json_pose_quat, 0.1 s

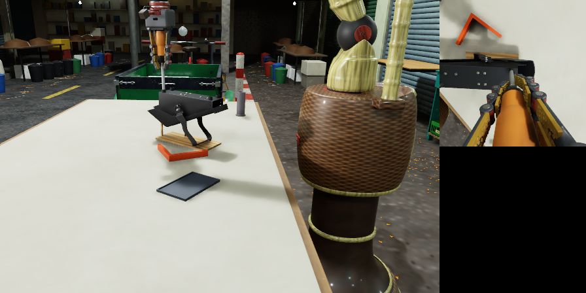R 695 17 273, -2 -1 -100, 91 -42 -1, 25. Base. Camera 454 1289 400, 3 -95 -31, -100 -3 1
{"arm": {"position": [0.695, 0.017, 0.273], "rotation": [0.001, 0.843, 0.538, -0.011], "gripper": 0.025}, "base": [0.000, 0.000, 0.000]}

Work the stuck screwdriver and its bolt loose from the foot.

{"arm": {"position": [0.694, 0.017, 0.272], "rotation": [0.002, 0.843, 0.538, -0.015], "gripper": 0.007}}
